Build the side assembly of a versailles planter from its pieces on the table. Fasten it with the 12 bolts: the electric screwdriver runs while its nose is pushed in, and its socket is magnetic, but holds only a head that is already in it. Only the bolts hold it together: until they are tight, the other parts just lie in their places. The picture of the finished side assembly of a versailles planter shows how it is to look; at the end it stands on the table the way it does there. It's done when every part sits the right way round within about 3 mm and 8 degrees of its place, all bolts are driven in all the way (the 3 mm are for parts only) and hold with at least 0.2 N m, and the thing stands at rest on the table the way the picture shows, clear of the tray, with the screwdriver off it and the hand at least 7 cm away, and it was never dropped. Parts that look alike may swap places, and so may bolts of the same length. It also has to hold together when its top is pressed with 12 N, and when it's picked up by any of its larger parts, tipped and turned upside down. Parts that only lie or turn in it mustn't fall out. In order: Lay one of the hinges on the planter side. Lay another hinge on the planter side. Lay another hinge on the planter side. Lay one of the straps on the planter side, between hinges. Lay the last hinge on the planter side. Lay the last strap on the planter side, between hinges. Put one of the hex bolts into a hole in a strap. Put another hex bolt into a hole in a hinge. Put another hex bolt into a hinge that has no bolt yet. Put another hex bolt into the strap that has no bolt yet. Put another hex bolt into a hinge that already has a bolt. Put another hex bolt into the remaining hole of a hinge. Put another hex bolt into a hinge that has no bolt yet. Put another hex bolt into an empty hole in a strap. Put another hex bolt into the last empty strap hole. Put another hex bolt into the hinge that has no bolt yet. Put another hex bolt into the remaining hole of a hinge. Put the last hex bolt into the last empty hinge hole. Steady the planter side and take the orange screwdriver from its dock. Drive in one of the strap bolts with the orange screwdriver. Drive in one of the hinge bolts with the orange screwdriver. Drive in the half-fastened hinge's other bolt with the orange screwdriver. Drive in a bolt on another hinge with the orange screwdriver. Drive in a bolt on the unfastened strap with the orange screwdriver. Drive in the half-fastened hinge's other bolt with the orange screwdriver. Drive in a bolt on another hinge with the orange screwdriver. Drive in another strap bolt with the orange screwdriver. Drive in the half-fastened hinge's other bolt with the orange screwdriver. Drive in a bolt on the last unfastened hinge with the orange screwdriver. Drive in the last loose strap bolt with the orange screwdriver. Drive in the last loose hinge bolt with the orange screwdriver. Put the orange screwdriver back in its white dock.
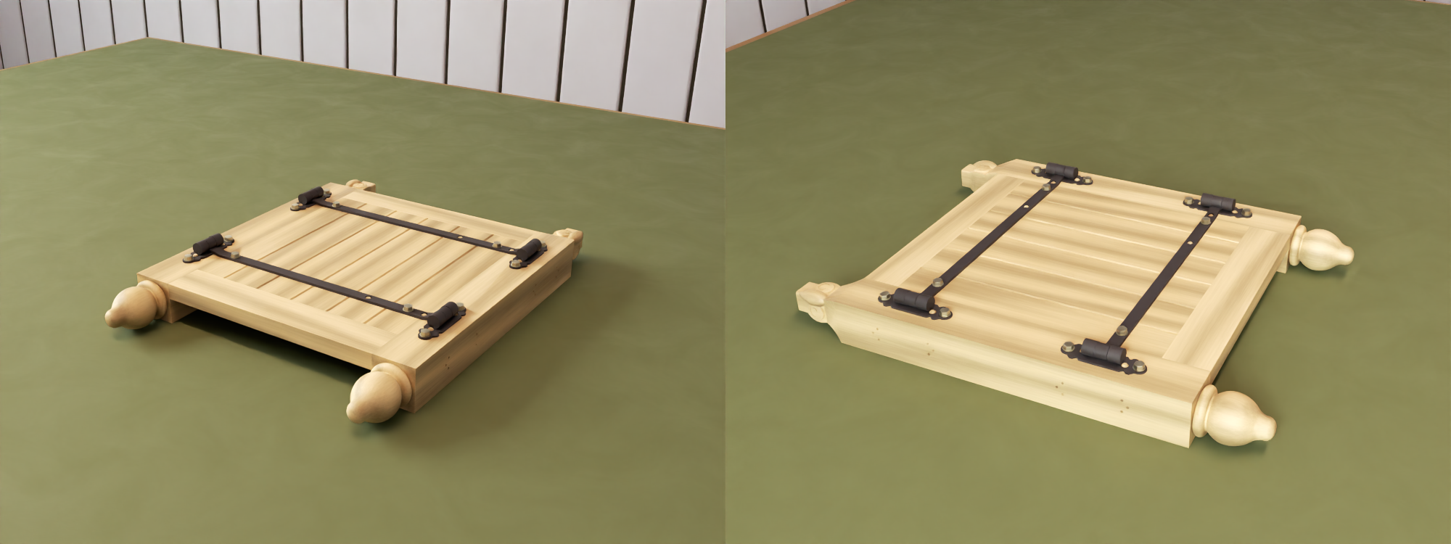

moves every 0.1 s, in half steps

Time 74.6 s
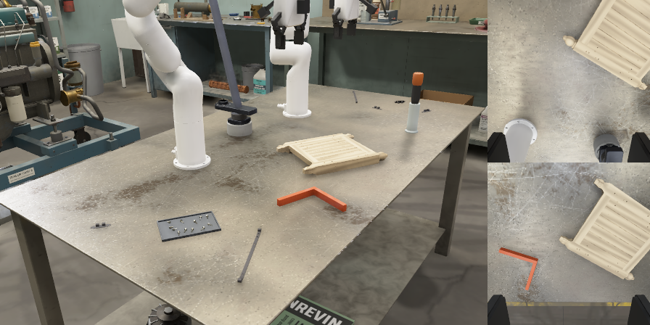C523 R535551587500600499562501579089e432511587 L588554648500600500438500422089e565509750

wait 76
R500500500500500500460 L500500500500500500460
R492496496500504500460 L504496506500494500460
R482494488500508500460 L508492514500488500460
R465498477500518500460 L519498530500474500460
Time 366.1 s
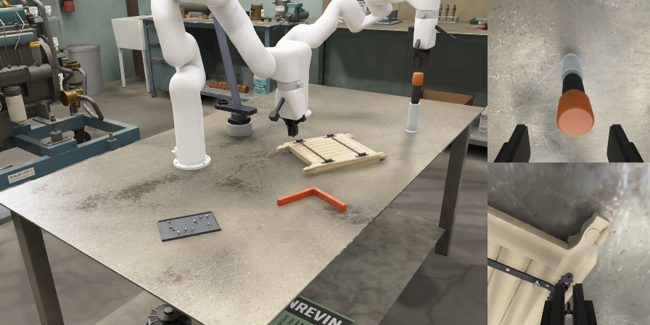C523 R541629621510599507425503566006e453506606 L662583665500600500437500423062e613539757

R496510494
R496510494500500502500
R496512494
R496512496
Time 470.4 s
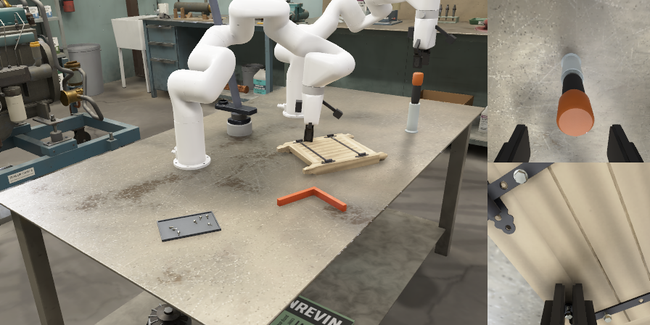C523 R555637625493600499488499401006e500542647 L662583665500600500437500423062e613539757

hold
hold
hold
hold
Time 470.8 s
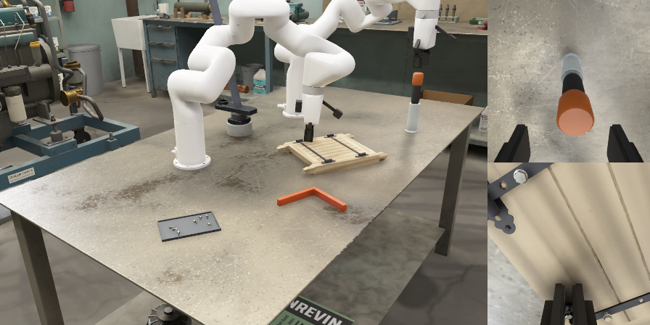C523 R555637625493600500488499401006e500542647 L662583665500600500437500423062e613539757

hold
hold
hold
hold
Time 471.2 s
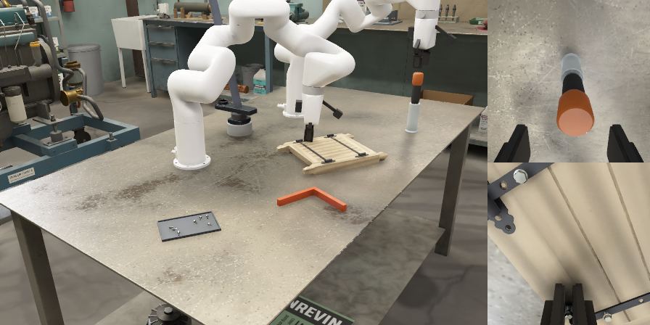C523 R555636625493600499488499401006e500542647 L662583665500600500437500423062e613539757

hold
hold
hold
hold
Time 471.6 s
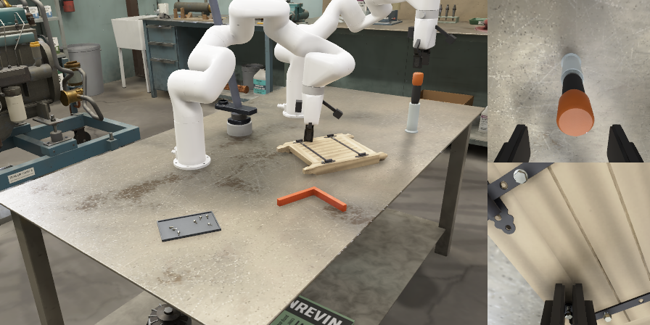C523 R555636625493600499488499401006e500542647 L662583665500600500437500423062e613539757

hold
hold
hold
hold
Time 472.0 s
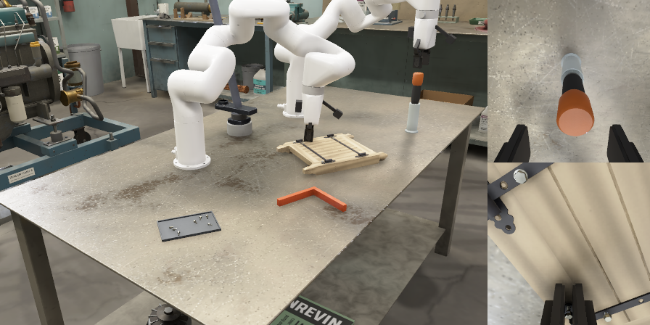C523 R555636625493600499488499401006e500542647 L662583665500600500437500423062e613539757

hold
hold
hold
hold
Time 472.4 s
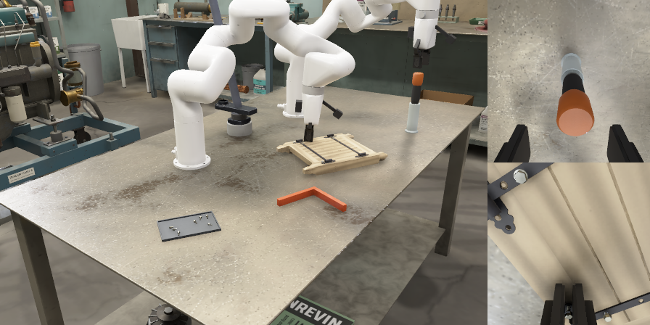C523 R555636625493600499488499401006e500542647 L662583665500600500437500423062e613539757

hold
hold
hold
hold
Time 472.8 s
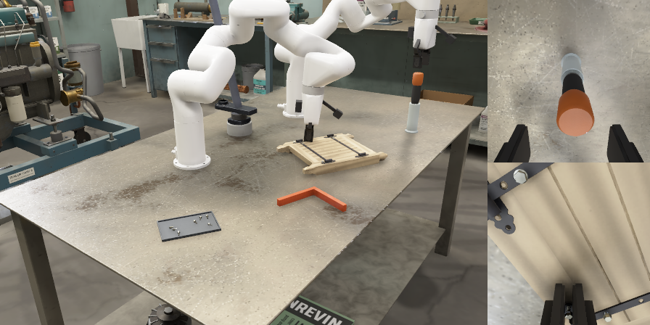C523 R555636625493600499488499401006e500542647 L662583665500600500437500423062e613539757

hold
hold
hold
hold
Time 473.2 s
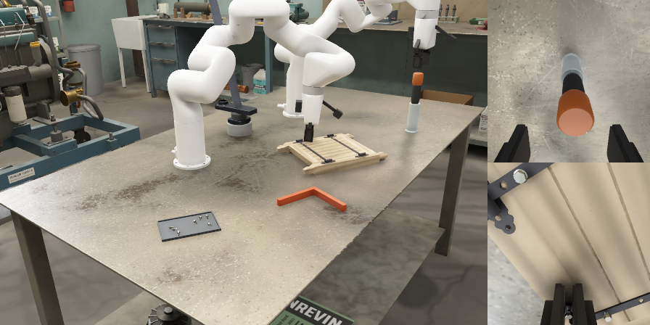C523 R555636625493600499488499401006e500542647 L662583665500600500437500423062e613539757

hold
hold
hold
hold
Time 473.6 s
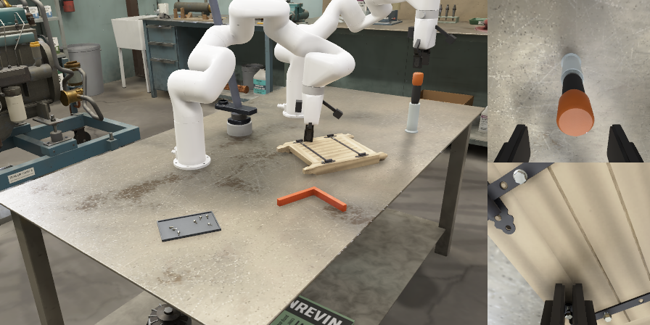C523 R555636625493600499487499401006e500542647 L662583665500600500437500423062e613539757

hold
hold
hold
hold
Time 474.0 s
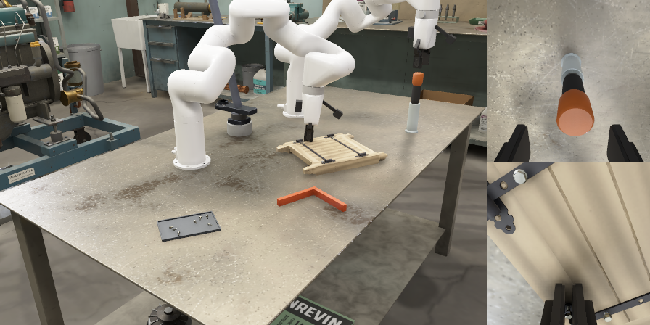C523 R555636625493600499487499401006e500542647 L662583665500600500437500423062e613539757

hold
hold
hold
hold
hold
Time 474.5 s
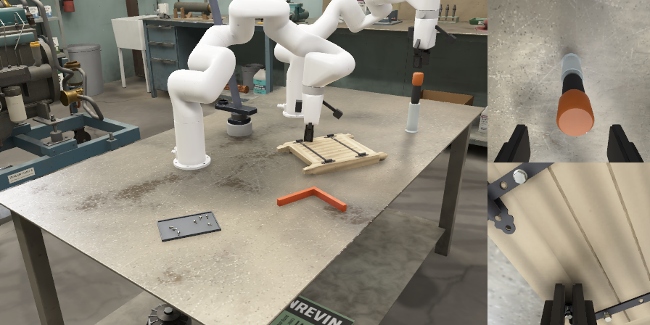C523 R555636625493600499487499401006e500542647 L662583665500600500437500423062e613539757

hold
hold
hold
hold
hold
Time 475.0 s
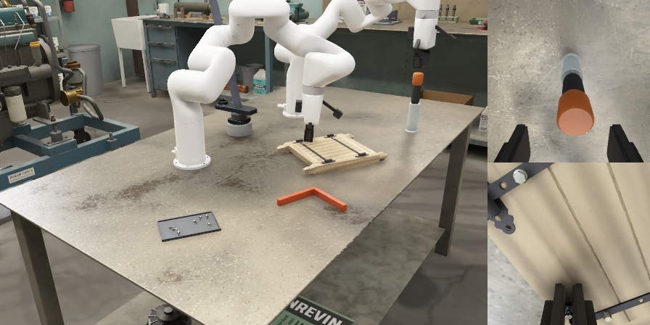C523 R555637625493600499487499401006e500542647 L662583665500600500437500423062e613539757

hold
hold
hold
hold
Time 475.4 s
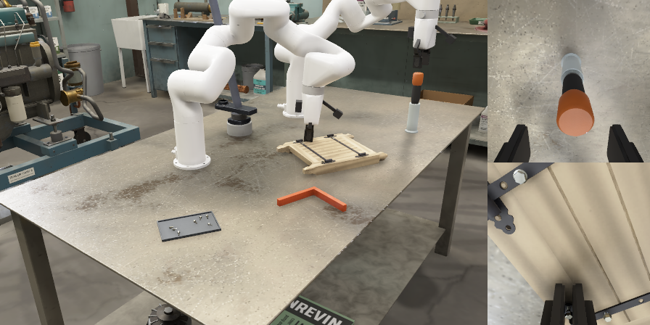C523 R555637625493600499487499401006e500542647 L662583665500600500437500423062e613539757

hold
hold
hold
hold
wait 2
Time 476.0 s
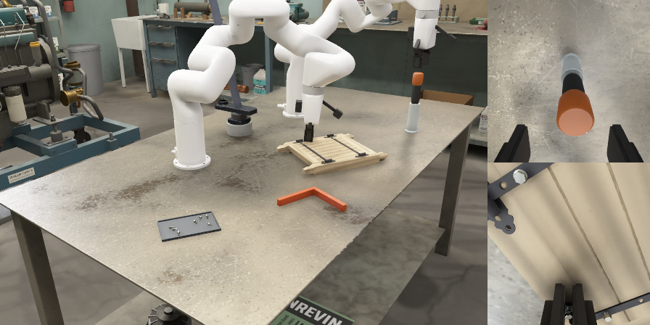C523 R555637625493600499487499401006e500542647 L662583665500600500437500423062e613539757

hold
hold
hold
hold
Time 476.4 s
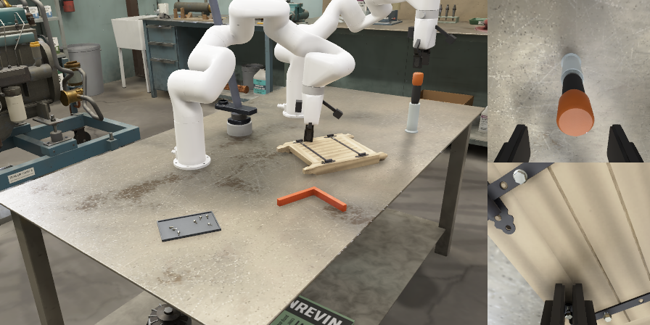C523 R555637625493600499487499401006e500542647 L662583665500600500437500423062e613539757

hold
hold
hold
hold
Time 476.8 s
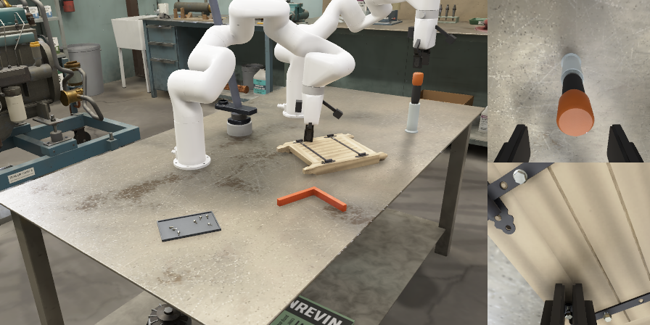C523 R555636625493600500487499401006e500542647 L662583665500600500437500423062e613539757

hold
hold
hold
hold
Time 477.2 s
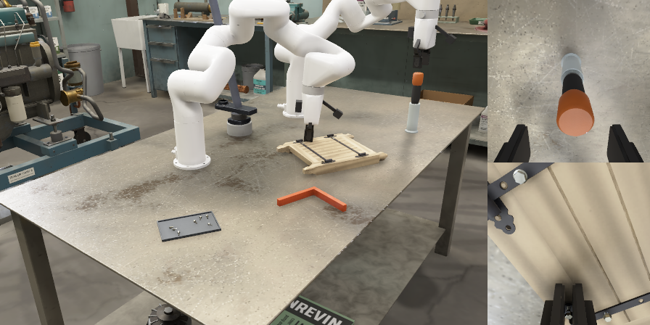C523 R555637625493600500487499401006e500542647 L662583665500600500437500423062e613539757

hold
hold
hold
hold
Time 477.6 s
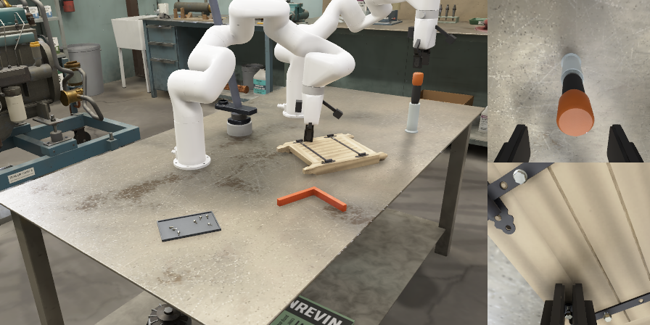C523 R555637625493600500487499401006e500542647 L662583665500600500437500423062e613539757

hold
hold
hold
hold
hold
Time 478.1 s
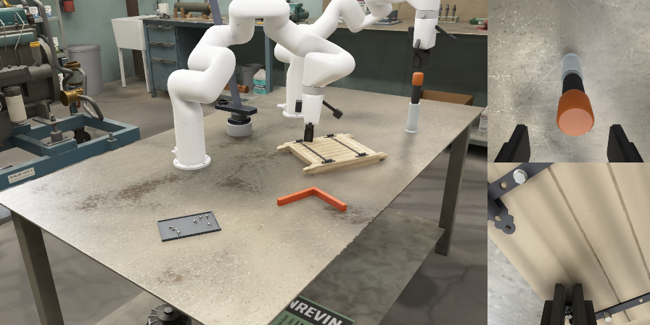C523 R555637625493600500487499401006e500542647 L662583665500600500437500423062e613539757

hold
hold
hold
hold
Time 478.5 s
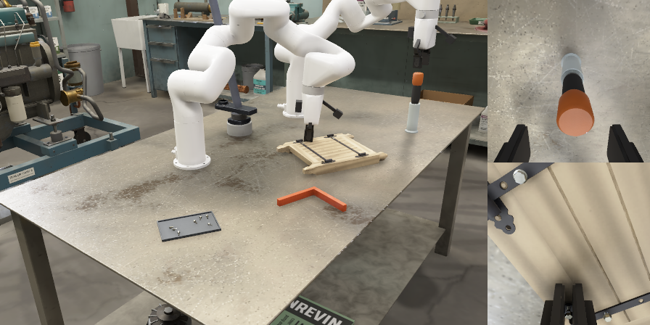C523 R555637625493600500487499401006e500542647 L662583665500600500437500423062e613539757

hold
hold
hold
hold
hold
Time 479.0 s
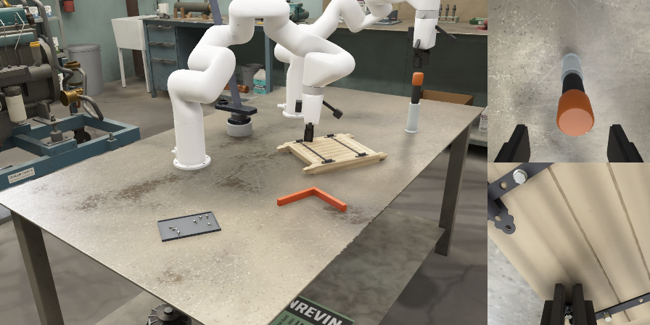C523 R555637625493600500487499401006e500542647 L662583665500600500437500423062e613539757

hold
hold
hold
hold
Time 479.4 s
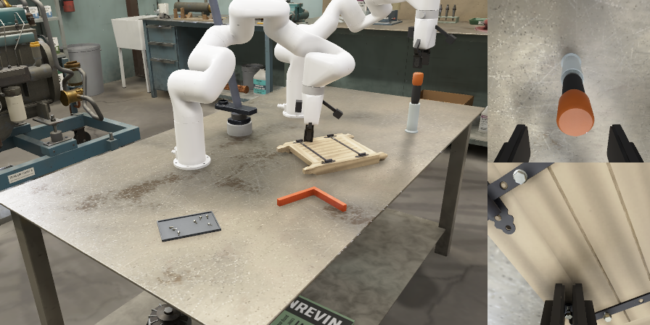C523 R555637625493600500487499401006e500542647 L662583665500600500437500423062e613539757

hold
hold
hold
hold
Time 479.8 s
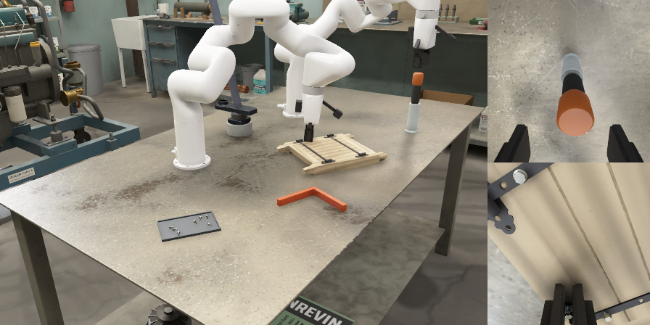C523 R555637625493600500487499401006e500542647 L662583665500600500437500423062e613539757

hold
hold
hold
hold
hold
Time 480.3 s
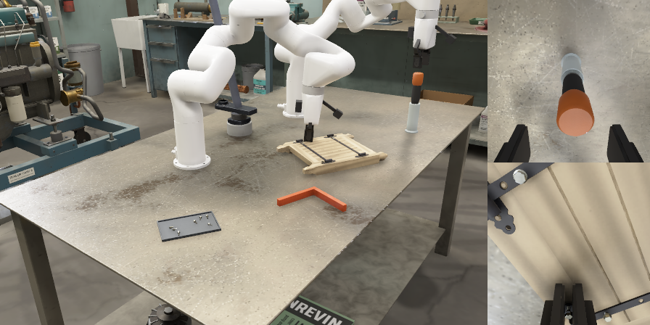C523 R555637625493600500487499401006e500542647 L662583665500600500437500423062e613539757

R498500500500500500514
R498500500500500500508
hold
hold
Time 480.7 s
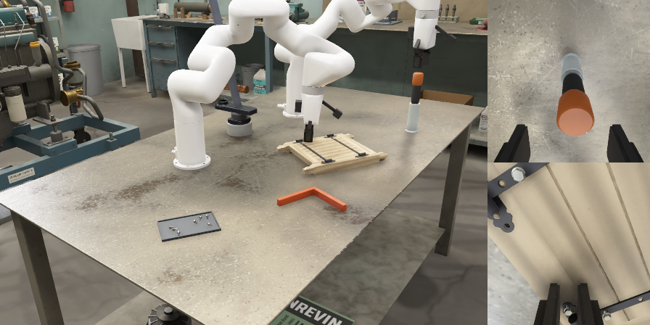C523 R555636625493600500487499401014e499542647 L662583665500600500437500423062e613539757

R502496500
R502484500
R498470494
R487456476500502500500
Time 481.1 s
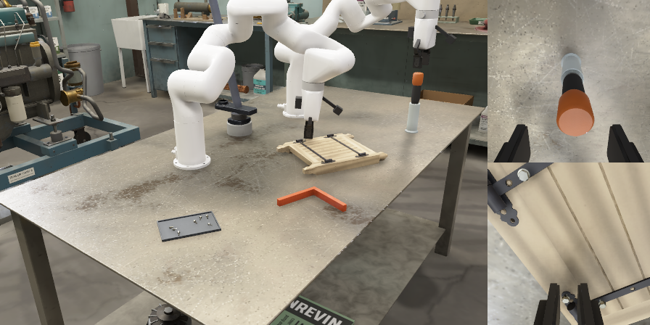C523 R555632624493600500487499401014e499541646 L662583665500600500437500423062e613539757

R473454453500504500500
R458460429500504500500e479452473
R446472411500506500506
R444478405498506496500
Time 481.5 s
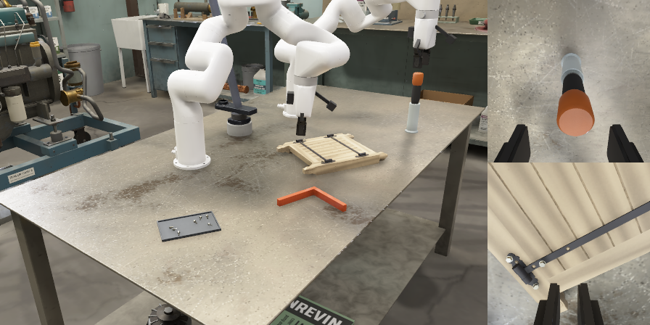C523 R546624608494600500483499401015e494532641 L662583665500600500437500423062e613539757

R442482403498506492500e467446459
R442488409498506488500
R440492405496508484500
R442494411496504480500e443444447
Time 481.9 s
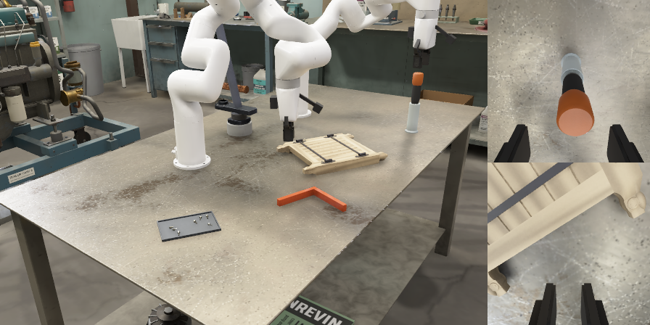C523 R533622589504600498479499402020e487521632 L662583665500600500437500423062e613539757

R442494401493506478500
R444498407493506478500
R442500409493506476500
R442502405493506474500
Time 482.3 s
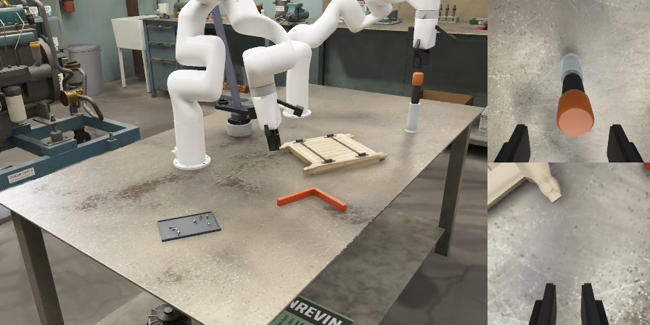C523 R523622571519598495476500403020e474511619 L662583665500600500437500423062e613539757

R444502407491506472500
R440502401491508470500
R442504405491508470500
R442508405491508470500
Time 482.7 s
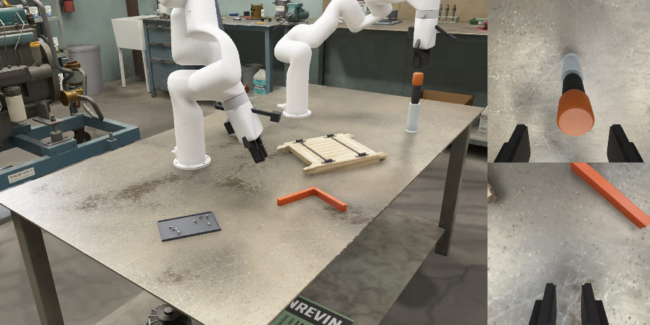C523 R510623550540591488471500404020e461506606 L662583665500600500437500423062e613539757

R444508409489506470500
R442508409489506470500
R438508408487508468500
R436508404485508466500
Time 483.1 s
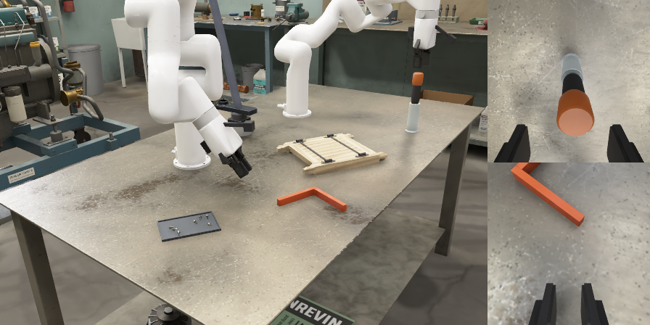C523 R498626532558579481467501406020e452507586 L662583665500600500437500423062e613539757

R434510402485508466500
R436514402485508464500
R440518405485508464500
R444522411485508466500
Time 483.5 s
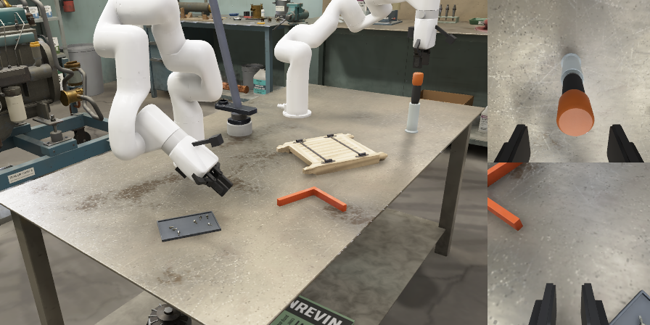C523 R485630513573562471463501407020e439519562 L662583665500600500437500423062e613539757

R446524419485506468500
R458522435487506474500
R469518451490504480500
R483514464492502486500
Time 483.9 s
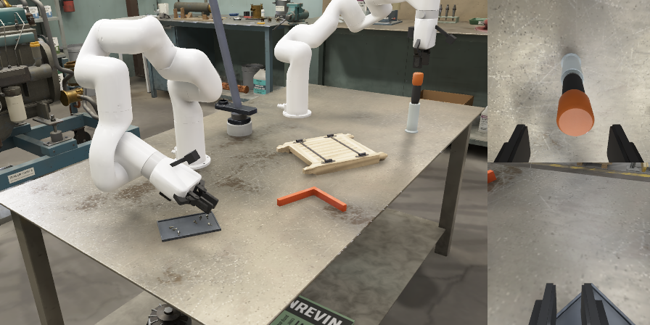C523 R477635501581547465461500408020e428536548 L662583665500600500437500423062e613539757

R487514476496502490500
R496512484498502494500
R498512492
hold
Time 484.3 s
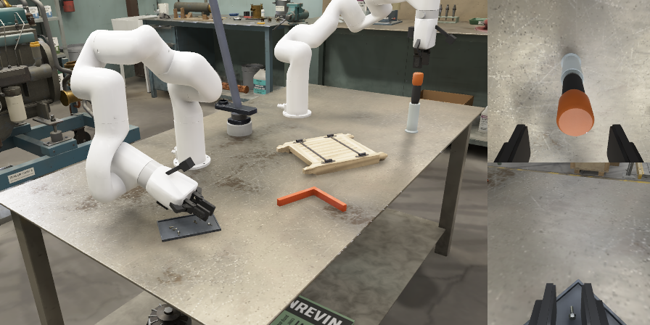C523 R476637498583543464460501408020e425542545 L662583665500600500437500423062e613539757

hold
hold
hold
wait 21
R500502498498498500491
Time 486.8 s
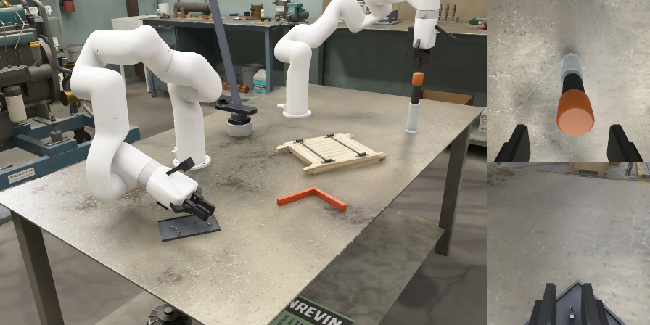C523 R476637498583543464460500408020e425542544 L662583665500600500437500423062e613539757

R500504498500494500500
R500508498500492500500
R500512496500492500500
R500516496500492500500
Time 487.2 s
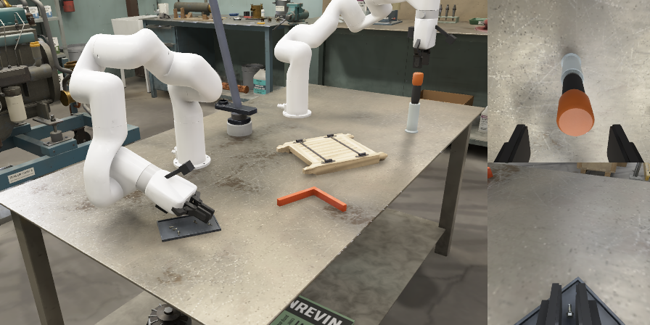C523 R476640498584543468465500406011e425544543 L662583665500600500437500423062e613539757

R500512496
R500510500
R500508500
R500506500
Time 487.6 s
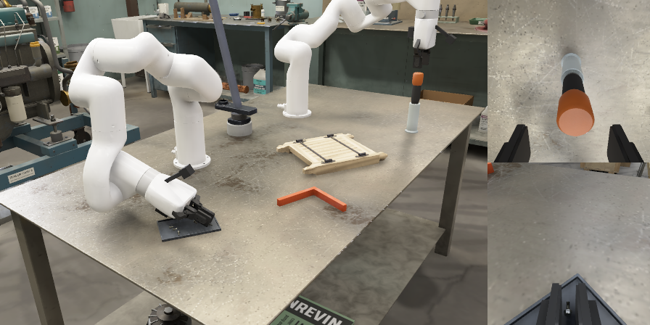C523 R476641497585543469466500406011e425547542 L662583665500600500437500423062e613539757

R500504500
R500502500
R500502500500500500489
hold
R500498502
